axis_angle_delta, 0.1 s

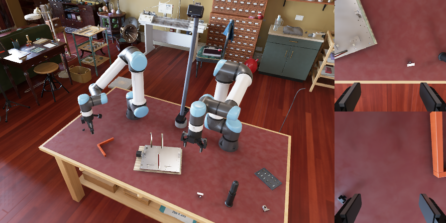R 452 -556 92, 0 1 -100, 63 78 1, 84. L 498 260 313, 2 0 -100, 0 100 0, 85. Camera 1371 488 1252, -72 -33 -61, -42 91 2

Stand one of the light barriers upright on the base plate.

right position: -0.7 -5.1 -0.2; rotation: -0.12 0.10 -0.99 4.5
left position: 0.0 0.0 0.0; rotation: 0.90 0.43 0.02 0.1
